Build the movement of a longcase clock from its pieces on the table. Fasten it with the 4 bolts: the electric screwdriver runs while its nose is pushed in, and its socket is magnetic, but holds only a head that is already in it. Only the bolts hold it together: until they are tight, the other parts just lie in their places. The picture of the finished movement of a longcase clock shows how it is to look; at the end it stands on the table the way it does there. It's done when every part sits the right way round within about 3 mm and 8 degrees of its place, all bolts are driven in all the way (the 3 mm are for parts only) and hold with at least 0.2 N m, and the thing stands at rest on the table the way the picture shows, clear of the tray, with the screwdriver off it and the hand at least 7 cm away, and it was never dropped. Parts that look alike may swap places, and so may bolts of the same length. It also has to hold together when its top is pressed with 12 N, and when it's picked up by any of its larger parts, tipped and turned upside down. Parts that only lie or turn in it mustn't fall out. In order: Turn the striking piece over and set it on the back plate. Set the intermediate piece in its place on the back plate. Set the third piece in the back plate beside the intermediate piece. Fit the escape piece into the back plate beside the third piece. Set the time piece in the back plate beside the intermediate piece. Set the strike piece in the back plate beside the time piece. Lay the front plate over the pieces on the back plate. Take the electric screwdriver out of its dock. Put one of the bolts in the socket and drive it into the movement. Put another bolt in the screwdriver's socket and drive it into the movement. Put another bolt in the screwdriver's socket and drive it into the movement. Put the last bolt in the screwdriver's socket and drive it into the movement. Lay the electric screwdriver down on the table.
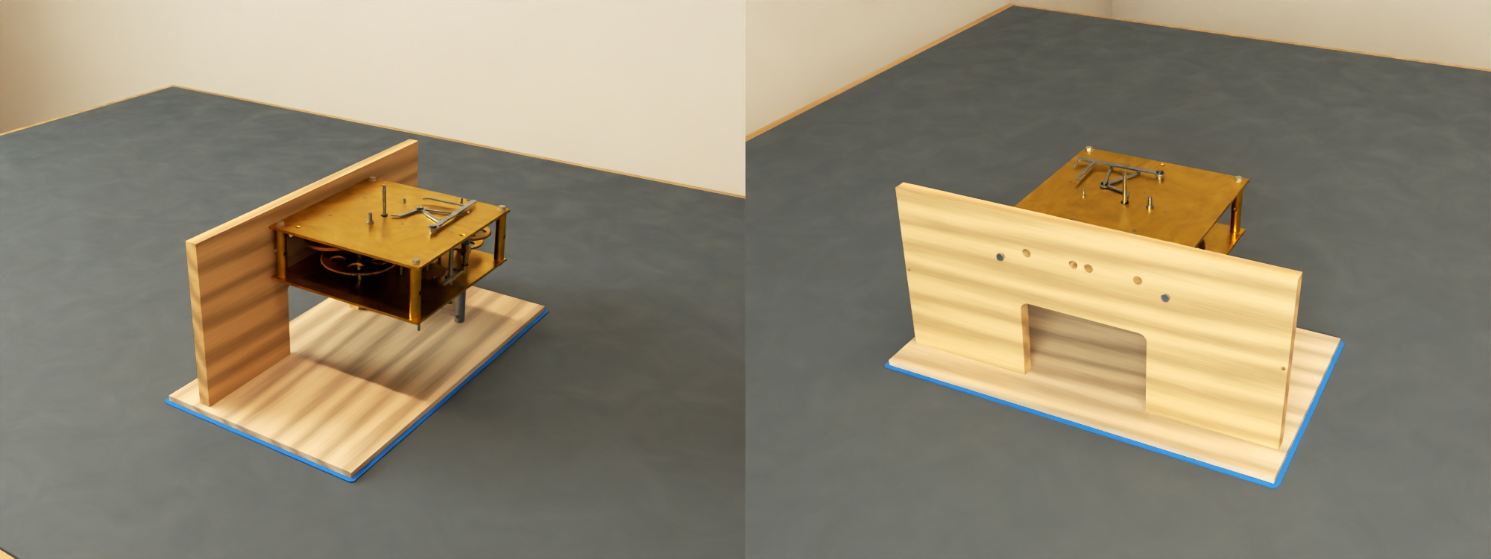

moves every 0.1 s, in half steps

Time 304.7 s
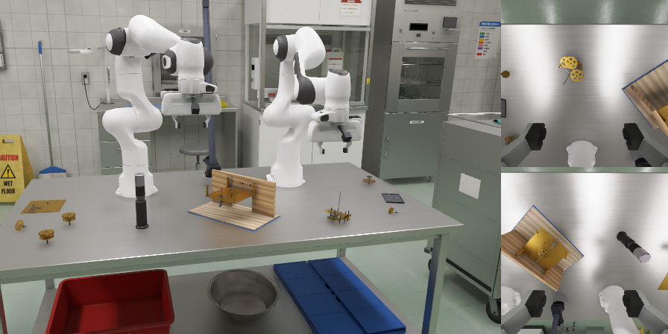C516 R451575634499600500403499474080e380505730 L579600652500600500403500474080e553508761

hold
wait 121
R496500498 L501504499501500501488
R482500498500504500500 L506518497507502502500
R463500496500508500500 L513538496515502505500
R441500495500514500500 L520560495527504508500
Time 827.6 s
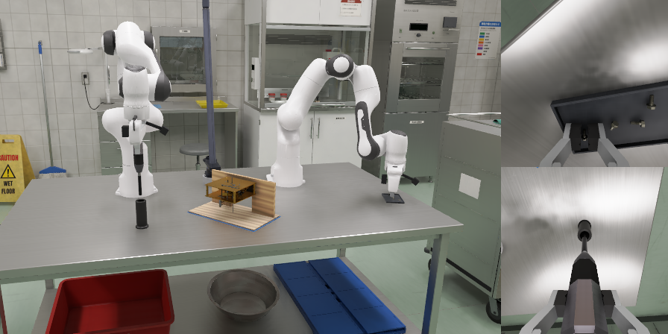C516 R403599639499600500513500401032e371506747 L664669737500600500470501405007e606529777

hold
hold
hold
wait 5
L500496500
L500480500
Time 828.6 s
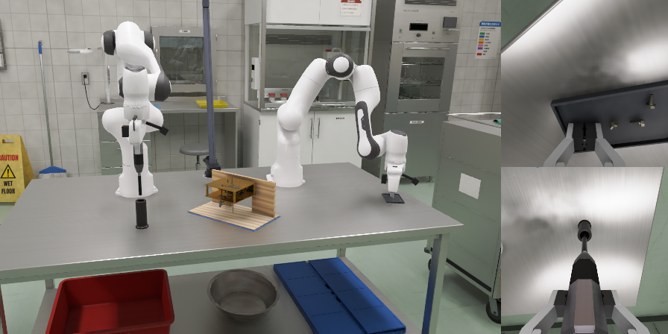C516 R403599639499600500513500401032e371506747 L664668737500600500470501405002e606529777

L500466500
L500462500
L500472500e483484514
L500484500
hold
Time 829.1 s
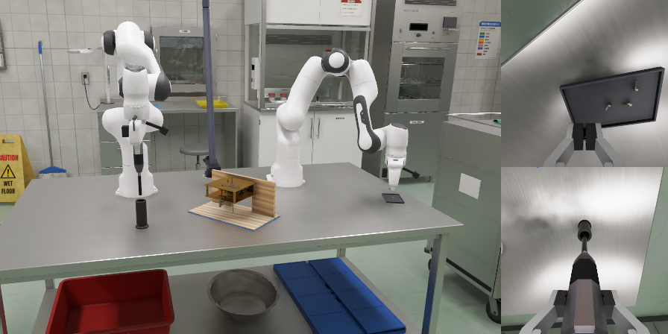C516 R403599639499600500513500401032e371506747 L664661737500600501470501405002e601525779

hold
hold
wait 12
R511496503 L490498495501502501500
R525494509500496497500 L475496488504504504500
R550488519499490499500 L453492479510506510500
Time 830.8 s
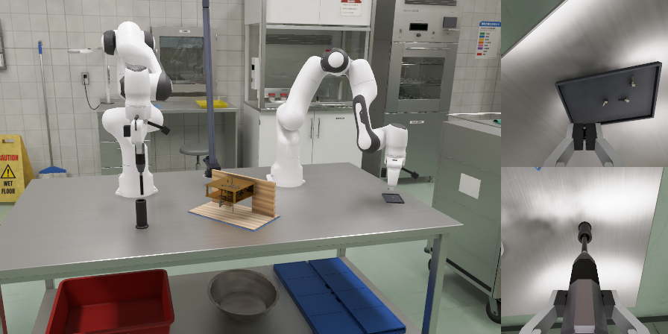C516 R405599640499600500514500401032e371506747 L662661736499600502469501405002e600524778

R573484528497486497500 L432490471514508515500
R589482534496484498500 L418486462518510519500
R594482536497484497500 L407484459518512522500
R599480536497482497500 L405480457519512523500
R602480536496482496500 L405478457519512523500
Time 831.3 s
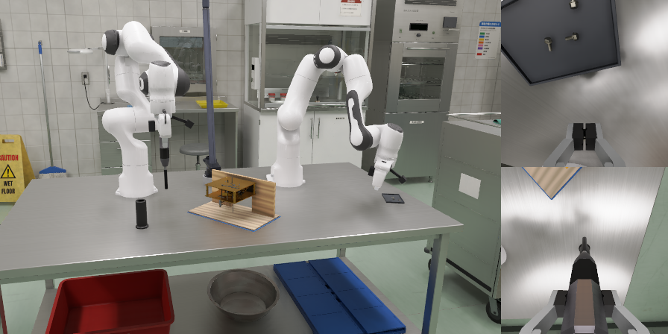C516 R427595648501600497528497404032e371506749 L641658728484597516460509409002e593519772

R601480537496482496500 L405478457518512525500e481492480
R599480539496482496500 L407478459518512525500
R599480539496482496500 L407476459519512526500
R601480540496482496500 L405474454517510527500
R601480537494482497500 L405472454516510526500
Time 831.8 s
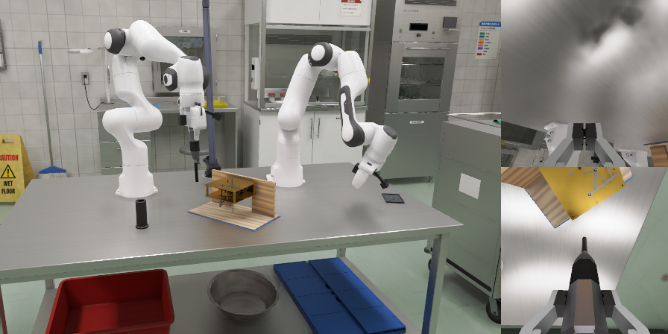C516 R453590658505600494543492410032e373506746 L617652717467588534449513415002e589517765

R601480537494482497500 L407470453516510526500e504508477
R601480537494482497500 L410468450515510527500
R601478537494482497500 L411466452516508529500
R601478537494482497500 L411464449516508529500
R599480536496482498500 L413464450516508529500
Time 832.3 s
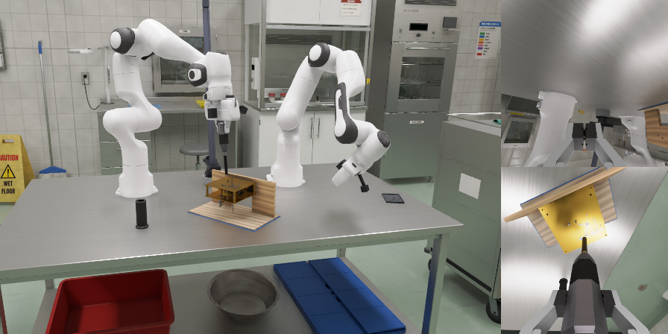C516 R479585668508599490556487418032e380505740 L593644705452573548439512422002e589520759

R599480539496482498500 L414464449513508529500e525528471
R599478539494482497500 L415462448513506529500
R602478539493482496500 L417460446515506530500
R601482537494482497500 L418458445515506530500
R599482539494482497500 L425460449512506527500
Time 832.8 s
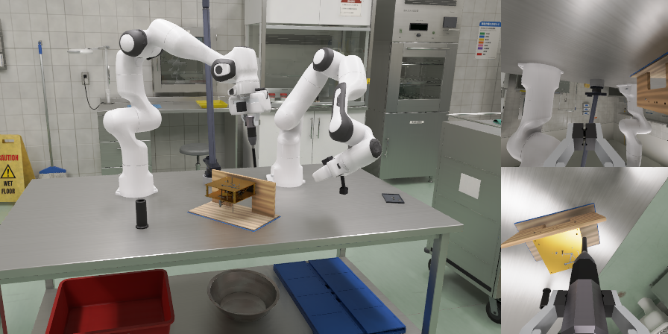C516 R505580677511598486568483429032e391507730 L571634691440554560432505427002e594527750

R599480539494482497500 L434464452512504524500
R599478539494482497500 L449474463508502520500e519534471
R599480536494482497500 L465484475505502514500
R599478536493482498500 L483490488503500509500
R598480534493484498500 L493496496
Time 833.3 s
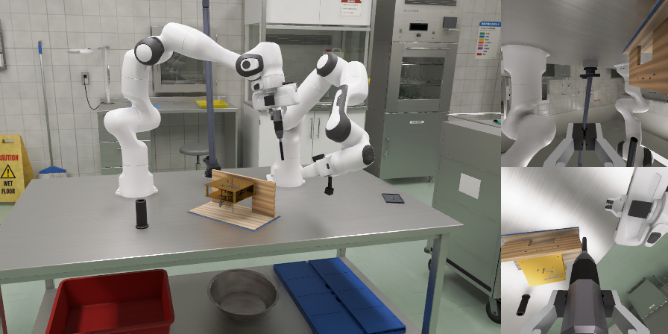C516 R531575687514598483579479442032e406513719 L560627683436541565429500430002e597533743

R594484536494484497500 L501500499501498501500
R584490531494486497500
R562508519496490498500 L500500500
R537530504
R519540494499498499500
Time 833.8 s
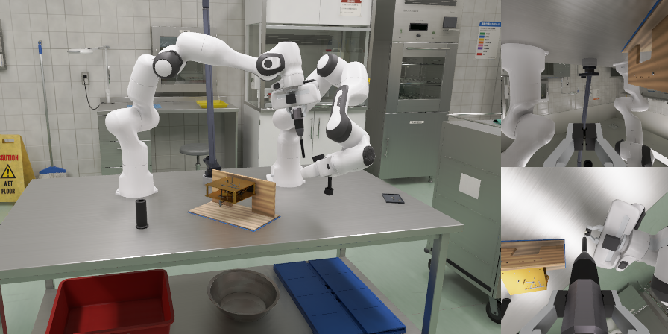C516 R550576693516597481584476451032e421523715 L560627683435540564429500429002e597534743

R509536495
R503520497
R500506497
hold
hold
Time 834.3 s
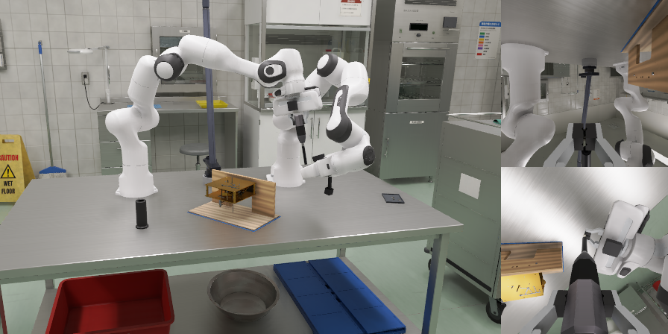C516 R551581692517597481584476452032e423524714 L560627683435540564430500429002e597534743

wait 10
R501502501
R503506500
R503508500
R501508499
R503508500
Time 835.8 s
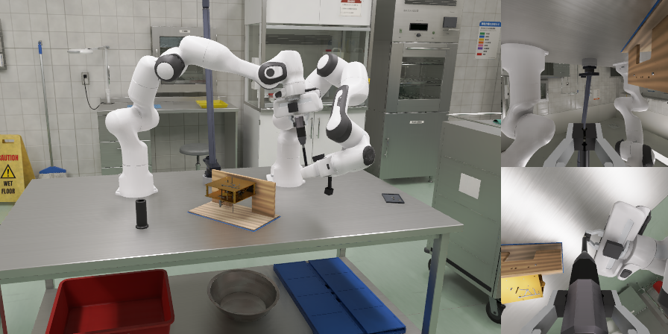C516 R551583692517597481584476452032e423525713 L560627683435540564430500429002e597534743

R503508500
R501504499
hold
hold
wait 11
R500500500
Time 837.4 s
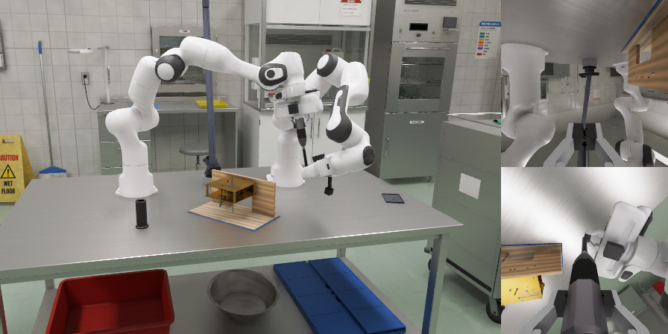C516 R552584691517597481584476452032e424525713 L560627683435540564430500429002e597534743

R501502499
hold
hold
R501500501
R500502500
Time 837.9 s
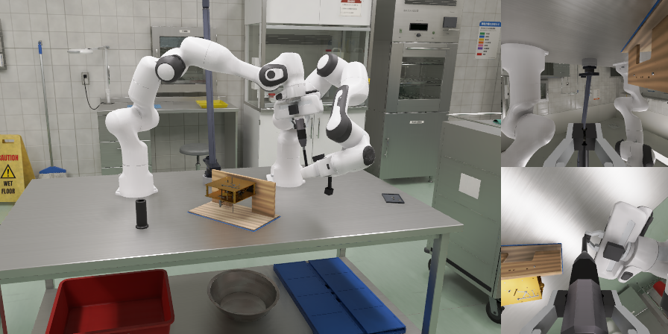C516 R552585691517597481584476452032e424526713 L560627683435540564430500429002e597534743

R501504499
hold
R501502499
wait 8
R501506499
R503510497
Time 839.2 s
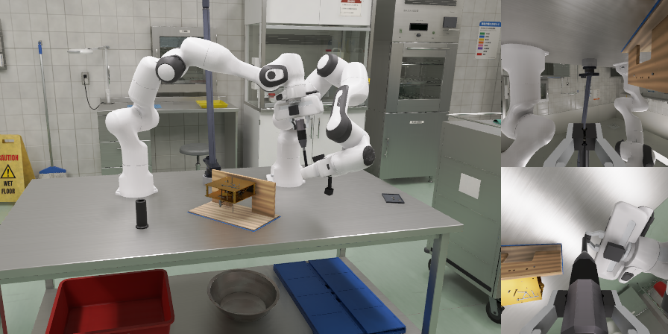C516 R552585691517597481584476452032e424526713 L560628683435541564430500429002e597534743

R501512499
R501510499
hold
R502508496
R503506497
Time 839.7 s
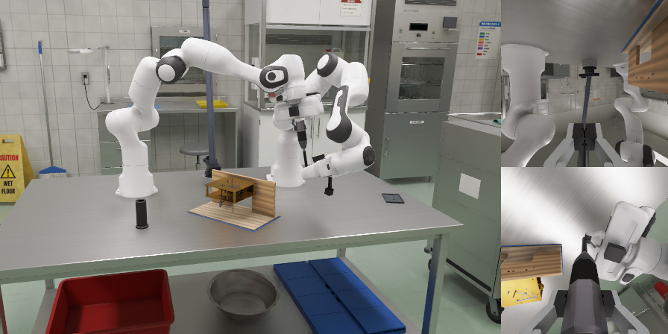C516 R552586691517597481584476452032e425526713 L560628683435541564430500429002e597534743

hold
R501502501
R499496501
hold
hold
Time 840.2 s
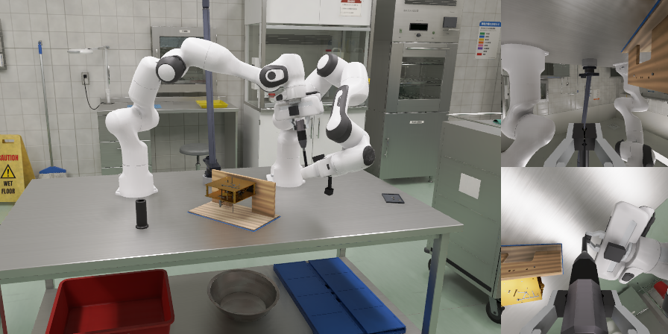C516 R552586691516597481584476451032e424526713 L560628683435541564430500429002e597534743

hold
hold
hold
hold
hold
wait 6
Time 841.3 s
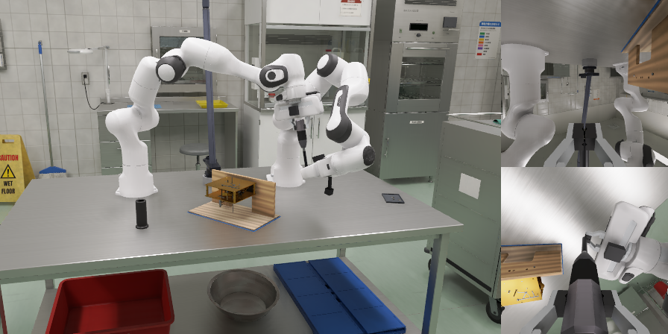C516 R552586691516597481584476451032e424526713 L560628683435541564430500429002e597534743

L500498500501500501500
L499498501504500504500
L499500501507500507500
L499500501510500510500
L499500501510500510500
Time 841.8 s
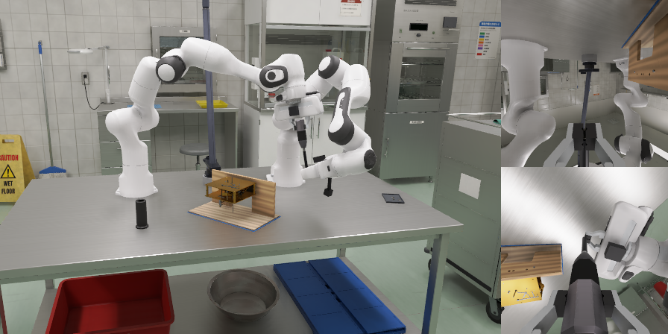C516 R552586691517597481584476452032e424526713 L560628683433535566430499429002e599537742

L499500501510500510500
L497498500508500509500
L499500501
hold
hold
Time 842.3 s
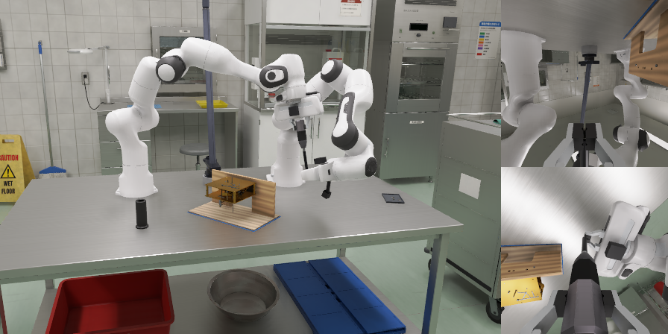C516 R552586691516597481584476452032e424526713 L559628684431527567430499429002e601540740

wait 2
R501502499
R503506497
R503508497
R501510499
hold
R500506497
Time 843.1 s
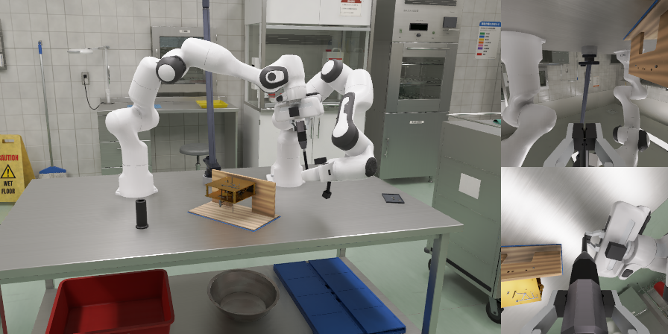C516 R552587691517597481584476452032e425527713 L560628684431528567430499429002e601540740

R502504496
hold
R504506499
hold
R501502501
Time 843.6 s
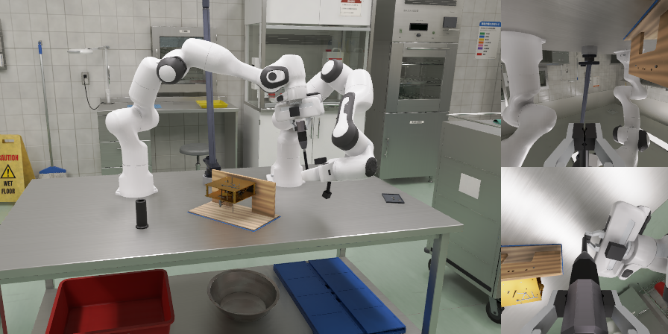C516 R553587691516597481584477452032e425527712 L560628684431528567430499429002e601540740

R497496500
R497494500 L497496500
hold
hold
hold
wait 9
